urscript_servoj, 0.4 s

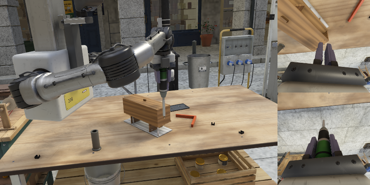R joints 104 9 -83 91 104 -99 -34, 468 52 383, 0 -1 -100, 88 47 0, 33. L joints 79 70 -74 121 90 -96 144, 425 344 250, 0 -2 -100, 100 6 0, 9. Torso joints 310. Base. Camera 643 -874 629, -28 91 -30, 96 27 -6
servoj([1.8147, 0.1577, -1.4561, 1.5883, 1.8191, -1.7223, -0.5957]) # right
rq_move(165) # right
servoj([1.3826, 1.2220, -1.2976, 2.1082, 1.5755, -1.6737, 2.5084]) # left
rq_move(230) # left
set_torso([0.310])
set_base([0.000, 0.000, 0.0000])

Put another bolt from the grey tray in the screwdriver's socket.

servoj([1.8158, 0.1551, -1.4550, 1.5859, 1.8201, -1.7231, -0.5961]) # right
rq_move(254) # right
servoj([1.3826, 1.2247, -1.2975, 2.1086, 1.5747, -1.6733, 2.5062]) # left
rq_move(229) # left
set_base([0.042, -0.104, -0.0824])
